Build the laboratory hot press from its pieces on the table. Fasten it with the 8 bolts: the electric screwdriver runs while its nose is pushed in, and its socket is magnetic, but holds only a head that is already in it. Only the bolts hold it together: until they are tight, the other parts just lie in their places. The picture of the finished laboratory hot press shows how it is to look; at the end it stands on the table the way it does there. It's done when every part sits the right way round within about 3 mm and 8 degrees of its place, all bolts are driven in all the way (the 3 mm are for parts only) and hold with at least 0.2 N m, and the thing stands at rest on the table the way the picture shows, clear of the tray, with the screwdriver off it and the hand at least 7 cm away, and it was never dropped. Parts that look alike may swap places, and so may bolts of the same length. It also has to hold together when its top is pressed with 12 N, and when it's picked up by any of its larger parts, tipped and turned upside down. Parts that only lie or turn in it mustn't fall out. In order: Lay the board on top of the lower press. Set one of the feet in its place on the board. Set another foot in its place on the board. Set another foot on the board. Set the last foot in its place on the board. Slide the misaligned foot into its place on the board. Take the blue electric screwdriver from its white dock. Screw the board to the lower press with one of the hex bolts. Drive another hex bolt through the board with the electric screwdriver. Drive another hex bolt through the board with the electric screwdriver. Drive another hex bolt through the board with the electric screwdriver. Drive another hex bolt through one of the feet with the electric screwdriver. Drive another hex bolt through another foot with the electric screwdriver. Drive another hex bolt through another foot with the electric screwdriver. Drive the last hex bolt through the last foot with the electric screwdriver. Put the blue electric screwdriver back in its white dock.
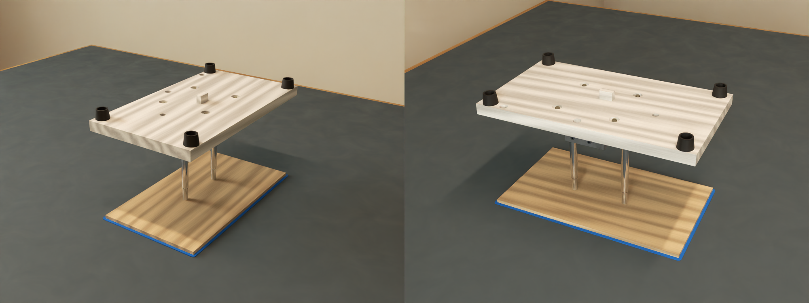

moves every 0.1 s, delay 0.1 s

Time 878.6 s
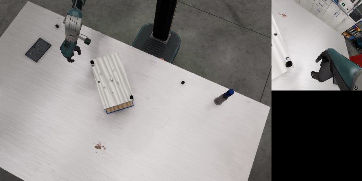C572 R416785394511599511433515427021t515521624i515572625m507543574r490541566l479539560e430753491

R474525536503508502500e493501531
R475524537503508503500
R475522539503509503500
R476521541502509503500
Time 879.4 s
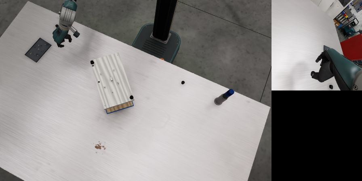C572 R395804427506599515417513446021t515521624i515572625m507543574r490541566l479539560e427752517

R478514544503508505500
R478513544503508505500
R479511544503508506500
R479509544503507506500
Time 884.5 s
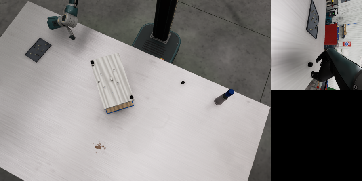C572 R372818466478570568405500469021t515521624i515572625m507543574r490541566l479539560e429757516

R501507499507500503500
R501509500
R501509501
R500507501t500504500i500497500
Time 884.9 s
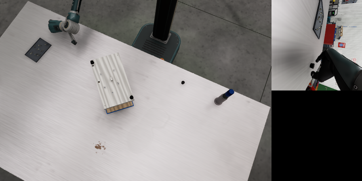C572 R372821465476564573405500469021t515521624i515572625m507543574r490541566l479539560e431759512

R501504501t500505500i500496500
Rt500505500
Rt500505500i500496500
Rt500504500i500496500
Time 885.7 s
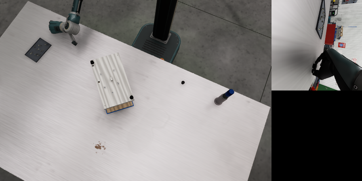C572 R372823466476564573405500469007t515531625i515564625m507543574r490541566l479539560e431760512

Rt500505500i500496500
Rt500503499i500498499
Rt501506498i501493498m500500498r500500498l500500498
Rt501508497i501492497m500500497r500500497l501500497
Rt501509498i502491498
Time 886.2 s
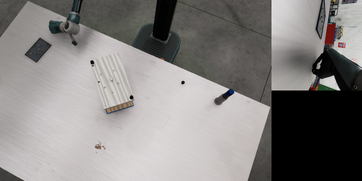C572 R372823466476564573405500469005t515533624i515563625m507543573r490541565l479539559e431760512

Ri501492498m500500497r500500497l501501497
Rm500500497r500500497
Rm500500497l500500498
Rm500500497r500500497l500500498
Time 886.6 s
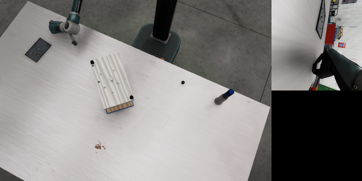C572 R372823466476564573405500469004t515533625i515562625m507543569r490541561l479540555e431760512

Rm500500497l500500498
Rm500500497r500501497l500501498
Rm500500497r500501497l500501498
Rm500500497
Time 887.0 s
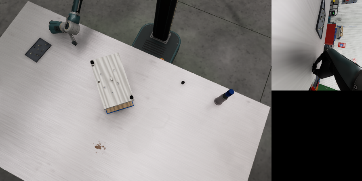C572 R372823466476564573405500469004t515533625i515562625m507544566r490541558l479540553e431760512

Rm500501498r500501498l500501499
Rl500501499
Rr500501499
Rm500501499r500501499
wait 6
R501497500499500500500
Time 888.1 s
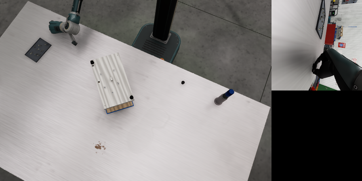C572 R372823466476564573405500469005t515533625i515562625m507545562r490543556l478542551e431760512

R501491501495500499500
R501488502490500497500
R500489504485500495500
R500493504481500493500
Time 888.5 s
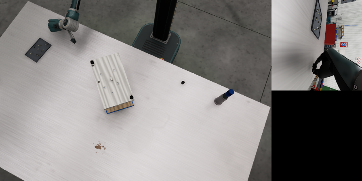C572 R372820466479574564405500469005t515533625i515562625m507545562r490543556l478542551e429756518

R499495505477500492500
R499496505473500491500e494473536
R499497506471500490500
R500497506471500490500
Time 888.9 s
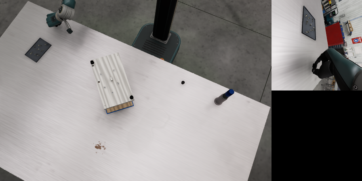C572 R372820467489594533405500469005t515533625i515562625m507545562r490543556l478542551e427746533

R500497506471500490500
R499498505471500490500
R499499505470500490500
R499500506470500490500
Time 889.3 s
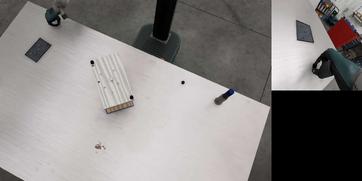C572 R372820467502600493405500469005t515533625i515562625m507545562r490543556l478542551e427731544

R499500506472500490500
R499501506475500491500
R500503505479501493500
R501504505484501495500
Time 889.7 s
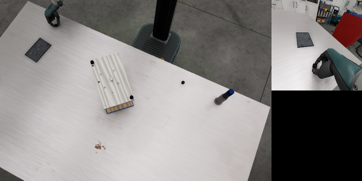C572 R371820467514590458405501469005t515533625i515562625m507545562r490543556l478542551e427725546

R503504503488500496500
R503503502493500498500
R504501501497500499500
hold
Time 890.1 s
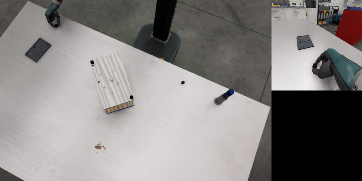C572 R371821467518583448405501469005t515533625i515562625m507545562r490543556l478542551e427727546

hold
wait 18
R503500501
R503501501
R503502501
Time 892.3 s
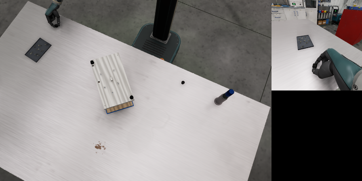C572 R371822467518584448405501469005t515533625i515562625m507545562r490543556l478542551e427727546

R503502501
Rt500504499i500496499
Rt500499500i500501500
hold
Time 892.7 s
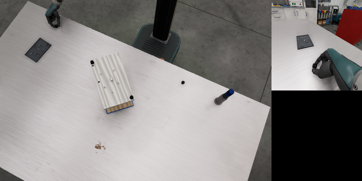C572 R371822467518583448405501469006t515533625i515563625m507545562r490543556l478542551e427728546

Rt500498500i500501500
Rt500497500i500502500
Rt500496500i500503500
Rt499492500i500506500m500499505r500498503l500499501
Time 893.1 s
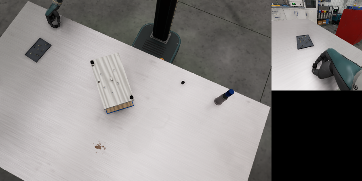C572 R371823467518584448405501469008t516532625i515565625m507545562r490543556l478542551e427728546

Rt499492500i500506500m499499506r500498506l501498505
Rt499492500i500505500r500499505l500498504
Ri500501500m499500506r500499503l501498504
Ri500499500m500499505r500500502l500499504
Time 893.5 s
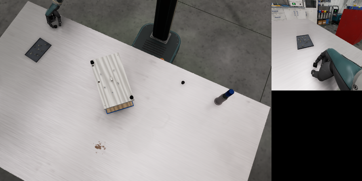C572 R371823467518584448405501469019t515524624i515571625m506544568r490541561l478540555e427728546

Rt500502500m500499505r500499505l500500504
Rt500508499i500495499m500500502r500500503l500500502
Rt501511498i501491498m500500497r500501499l500501498
Rt500510498r500500497l501501497
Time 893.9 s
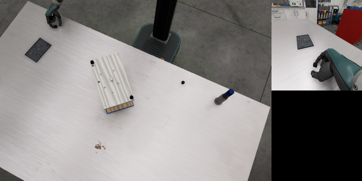C572 R371823467518584448405501469014t515527624i515569625m506543573r490540565l479539559e427728546

Rr500500497
Rt500504500i500497500m500500497r500500497l501501498
Rt500502500m500500497l500500498
Rt500501500i500499500m500500497r500500497l500500498
